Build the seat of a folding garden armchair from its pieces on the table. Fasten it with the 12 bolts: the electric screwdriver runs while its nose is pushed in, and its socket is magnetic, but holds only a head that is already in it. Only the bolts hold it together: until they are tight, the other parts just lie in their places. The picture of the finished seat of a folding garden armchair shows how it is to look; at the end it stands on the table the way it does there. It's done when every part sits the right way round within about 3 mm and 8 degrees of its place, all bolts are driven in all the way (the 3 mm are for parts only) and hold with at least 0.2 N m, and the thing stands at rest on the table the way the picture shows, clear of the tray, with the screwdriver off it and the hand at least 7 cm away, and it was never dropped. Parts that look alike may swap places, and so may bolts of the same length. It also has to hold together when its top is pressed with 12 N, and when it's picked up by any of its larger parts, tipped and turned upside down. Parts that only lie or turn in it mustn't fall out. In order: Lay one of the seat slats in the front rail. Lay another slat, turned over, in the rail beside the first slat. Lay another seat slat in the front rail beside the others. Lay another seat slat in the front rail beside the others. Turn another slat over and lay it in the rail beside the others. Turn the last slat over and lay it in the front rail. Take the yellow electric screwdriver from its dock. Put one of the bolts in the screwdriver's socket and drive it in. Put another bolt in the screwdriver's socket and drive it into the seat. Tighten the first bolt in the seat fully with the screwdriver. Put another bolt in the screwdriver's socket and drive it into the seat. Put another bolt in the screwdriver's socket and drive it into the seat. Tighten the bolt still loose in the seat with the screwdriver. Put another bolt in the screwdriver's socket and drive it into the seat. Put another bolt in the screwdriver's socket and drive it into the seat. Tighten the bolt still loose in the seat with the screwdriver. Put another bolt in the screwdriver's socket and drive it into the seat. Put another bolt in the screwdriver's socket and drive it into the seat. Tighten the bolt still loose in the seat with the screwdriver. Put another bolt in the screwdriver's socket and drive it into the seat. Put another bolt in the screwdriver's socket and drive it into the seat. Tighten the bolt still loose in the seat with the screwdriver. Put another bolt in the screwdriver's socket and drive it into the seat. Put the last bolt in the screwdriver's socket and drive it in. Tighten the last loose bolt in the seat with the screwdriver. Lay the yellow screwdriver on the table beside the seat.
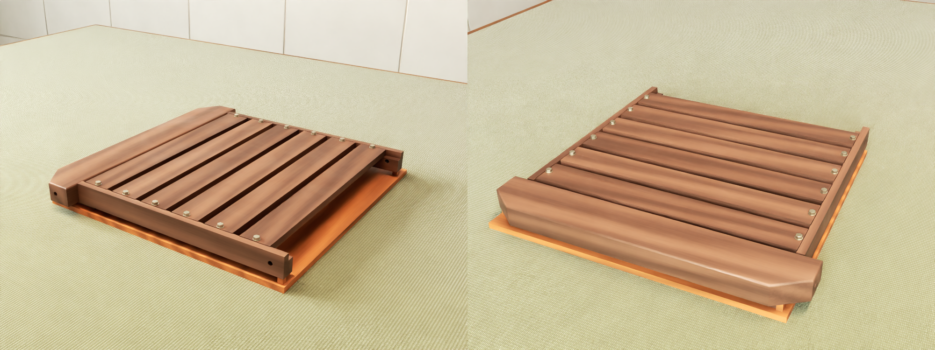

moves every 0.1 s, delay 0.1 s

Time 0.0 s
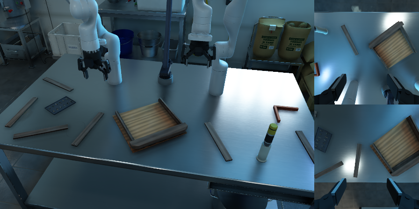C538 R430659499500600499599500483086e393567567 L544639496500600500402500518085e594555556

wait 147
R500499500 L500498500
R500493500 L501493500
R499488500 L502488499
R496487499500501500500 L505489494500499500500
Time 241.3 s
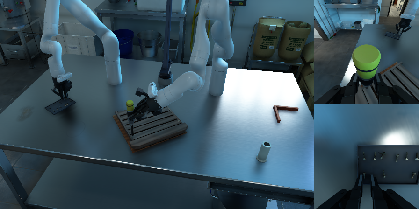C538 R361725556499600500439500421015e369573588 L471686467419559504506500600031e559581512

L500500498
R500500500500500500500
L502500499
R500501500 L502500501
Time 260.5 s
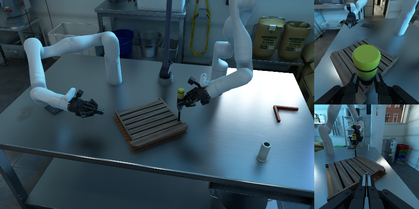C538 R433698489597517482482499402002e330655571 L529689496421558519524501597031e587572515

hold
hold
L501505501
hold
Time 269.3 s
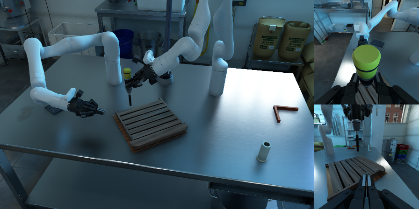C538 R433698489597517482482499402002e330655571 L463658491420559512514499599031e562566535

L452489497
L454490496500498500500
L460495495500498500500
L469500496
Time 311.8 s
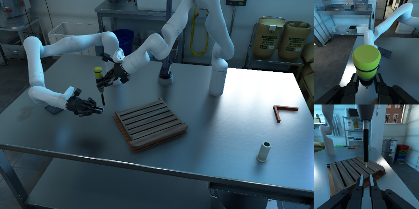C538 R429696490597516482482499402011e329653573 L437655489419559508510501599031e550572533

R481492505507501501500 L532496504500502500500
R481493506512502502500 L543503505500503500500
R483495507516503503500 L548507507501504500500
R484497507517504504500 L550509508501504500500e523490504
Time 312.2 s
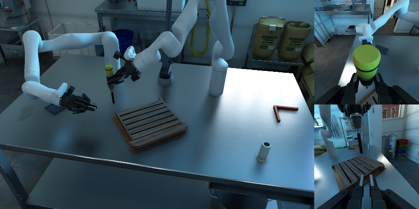C538 R421693492596522482479515403011e329642576 L454655491420559511514501599031e560567535

R485499507518504504500 L550510508500504500500
R485500508518504504500 L550511509500504500500
R486501510518505503503 L550512509501504500500
R487501510517505503500 L551513510501505500500
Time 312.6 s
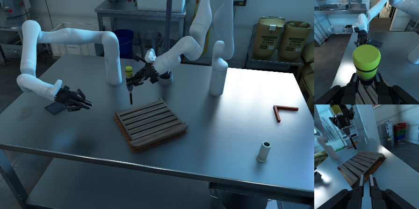C538 R415693496593532483471538412012e332630578 L475660495420558515519501598031e569563536

R487502510517506504497 L551513510500505500500
R488502509517506504500 L550512509500505500500
R489502509517506504500 L549511507501505499500
R489502509517507504500 L550513507501504499500
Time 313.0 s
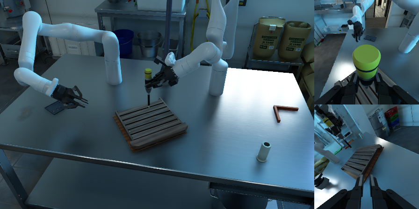C538 R410694500590541484461556427009e335619579 L496665498421559520525501597031e576562535

R489502510517507504500 L551513508501504500500
R488503510516508504500 L553515509501504500500
R489502509516508504500 L552518509501504500500
R489502509516508504500 L540522509501504500500
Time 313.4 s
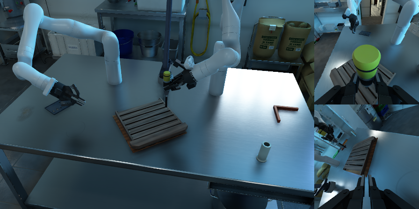C538 R405695504585550484450569448008e340608580 L517671502422559523530501596031e583563532

R490503509516508504500 L526526507
R490504509516509504500 L513525504
R490503508515510504500 L506522502500501500500
R490502508515510504500 L501514502
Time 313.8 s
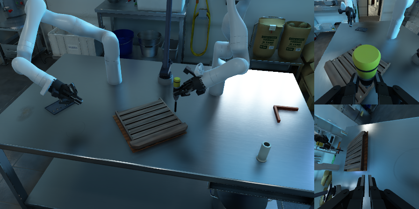C538 R400697507580558486441576472008e346600579 L525681504423558526532501595031e585567524

R490502508515510505500 L499508502
R490502508515511505500
R490502508514511504500 L500501500
R491503509514511504500
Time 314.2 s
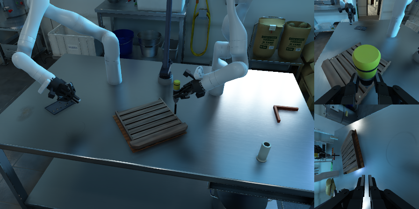C538 R396698511574566487434575499008e352592578 L524683504423558526532501595031e585568522

R492503509514511505500
R490503509514512505500
R488503508513513505500
R489503508513513505500
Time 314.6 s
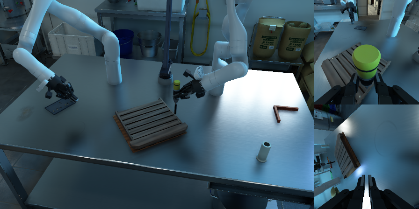C538 R392699514567573488431568526008e358586578 L524683504423558526532501595031e585568522

R491502508513512505500
R490502509512513505500
R490503509512513505500
R490503509511514505500
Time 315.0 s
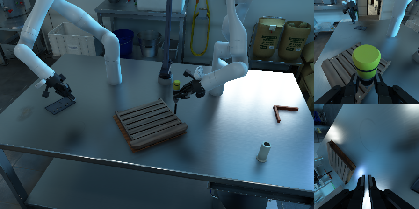C538 R387700518560579489435556550008e365580576 L524683504423558526532501595031e585568522

R492504508511514505500
R491504508511514505500
R492503508511514505500
R491503509510515506500
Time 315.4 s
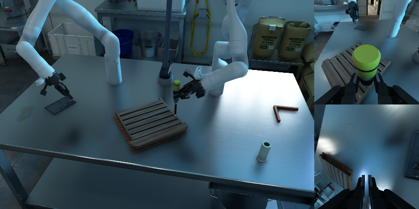C538 R384702522552585491444542571008e371576575 L524683504423558526532501595031e585568522

R490503509510515506500
R490503510510515505500
R490502509509515505500
R490503509509515506500
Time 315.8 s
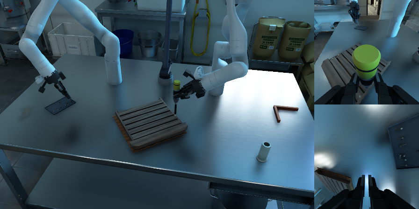C538 R379703526544590492460528587008e377573574 L524683504423558526532501595031e585568522

R490503509508516506500
R490504509508516506500
R490504509508516506500
R491504508507516506500
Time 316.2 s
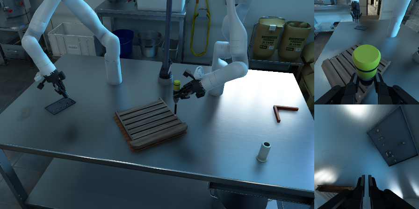C538 R375705529535594494480514597008e383570573 L524683504423558526532501595031e585568522

R489504509507516506500e509496499
R489504509507516506500
R489503508506516506500
R490503510505516506500
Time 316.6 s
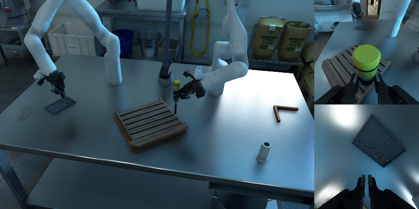C538 R370707533525597495503504600008e387568572 L524683504423558526532501595031e585568522

R489503512505517506500
R488504511505517507500
R488505511505517507500
R489507510504517506500
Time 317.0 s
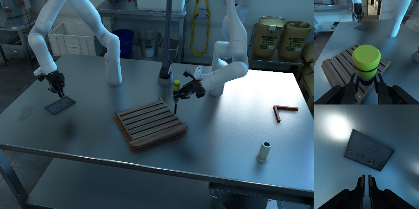C538 R365708538515599497528499596008e392567570 L524683504423558526532501595031e585568522

R489508510503517506500
R489509510503517507500
R489510510503517507500
R492512507502515506500
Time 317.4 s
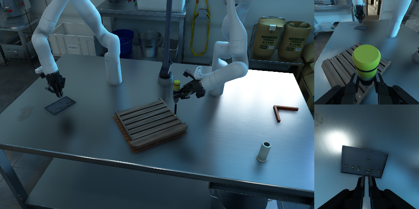C538 R360712542506600498552499586008e394567567 L524683504423559526532501595031e585568522

R495514505502512505500
R498514502501507503500
R500514500500503502500
R501511500
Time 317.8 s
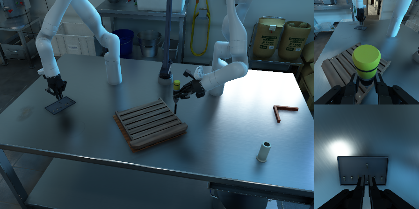C538 R359718543501600499562500579008e394569563 L524683504423558526532501595031e585568522

R501507500
R500503500
hold
hold
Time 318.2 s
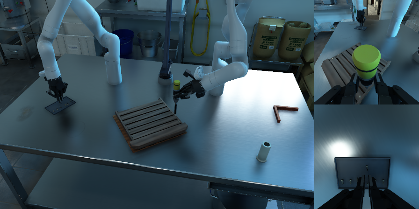C538 R359720543500600499562500579008e393570561 L524683504423558526532501595031e585568522

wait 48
R500501500
R499504502500499500500 L501500500
R498506503 L501501501
R498507503500498500500 L501502501
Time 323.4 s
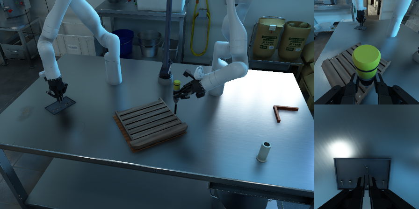C538 R359722544500600499561500579008e391571561 L525684504423558526532501595031e585568522

R498507502500498500500 L501503501
R498507503 L501503500
R499506502 L501503500
R500506500500499500500
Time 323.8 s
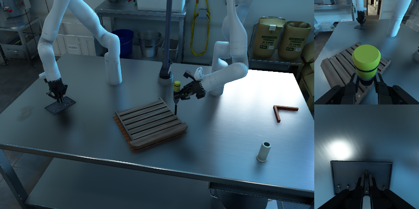C538 R358724545500600500560500580008e389573560 L525685505423558526532501595031e585569521

R500505499 L500501500
R500504499500500500500 L499501501
R500503500
L499501501
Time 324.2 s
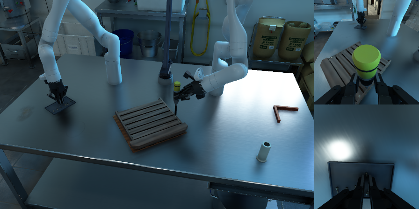C538 R358726545501600500559500581008e387574559 L525686505423559526532501595031e585569521

R500502500 L499501499
R500503500 L500500498
L501499498
L502499500
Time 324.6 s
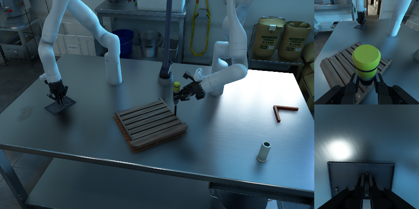C538 R358726545501600500559500581008e387574559 L525686504423558526533500595031e585570520

R500503500500500500495
L500499502
L499500502
L498500501
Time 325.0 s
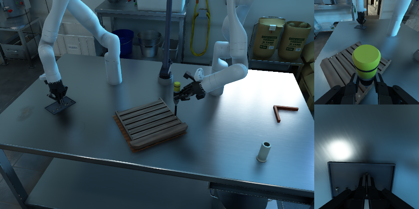C538 R358726545500600499559500581002e387574559 L525686505423558526532501595031e585569520

L498500499
L499501498
L501501498
L502501498
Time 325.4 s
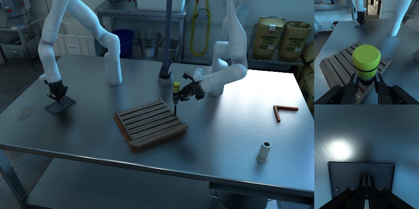C538 R358726545500600499559500581002e387574559 L524687504423559526533500595031e584570520

L503500499
L501500501
L499500502
hold
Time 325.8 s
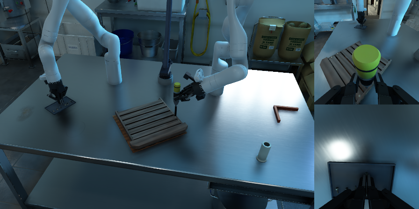C538 R358726545500600499559500581002e387574559 L525687505423558526532501595031e585570519

hold
hold
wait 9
R501501500 L500499501
R501498500 L499499501
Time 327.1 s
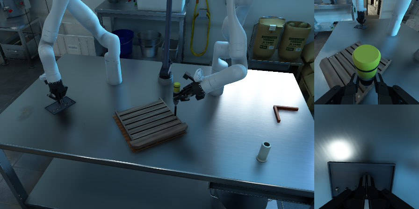C538 R358726545500600499559500581002e387574559 L525687505423558526532501595031e585570519

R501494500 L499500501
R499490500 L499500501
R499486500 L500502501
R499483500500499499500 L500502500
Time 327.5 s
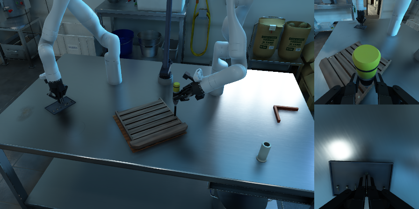C538 R358723545500600499559500581002e390572561 L524687505423558526532501595031e584570519

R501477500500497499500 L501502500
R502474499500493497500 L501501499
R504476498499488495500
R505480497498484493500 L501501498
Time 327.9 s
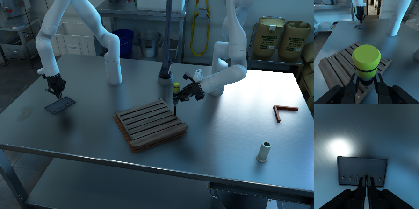C538 R359714544503600499553499585004e394567568 L524688505423558526533501595031e585570519

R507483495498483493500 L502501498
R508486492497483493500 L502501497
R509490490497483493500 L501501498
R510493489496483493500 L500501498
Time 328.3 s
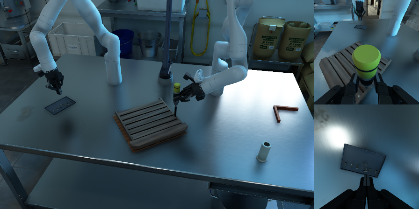C538 R362707542513599497530498595000e392566572 L525688504423558527533500595031e585571518

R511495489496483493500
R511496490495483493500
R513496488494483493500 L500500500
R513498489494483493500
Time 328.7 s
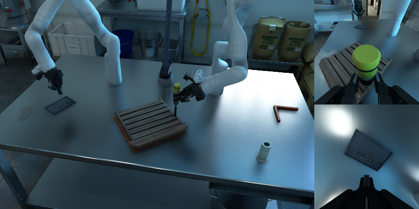C538 R367704537524597496505503600000e388567574 L525688504423558527533500595031e585571518

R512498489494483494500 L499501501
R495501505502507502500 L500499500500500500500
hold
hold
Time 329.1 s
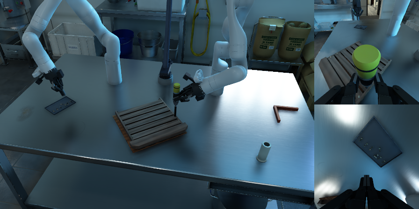C538 R368704536526596496500505600000e387567574 L525688504423558526532500595031e585571518

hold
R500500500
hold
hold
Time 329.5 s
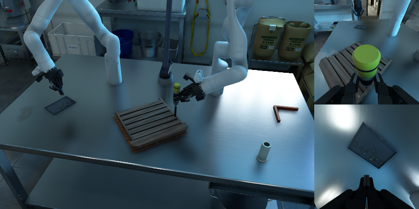C538 R368704536525597495502505600000e388567574 L525688504423558527532500595031e585571518

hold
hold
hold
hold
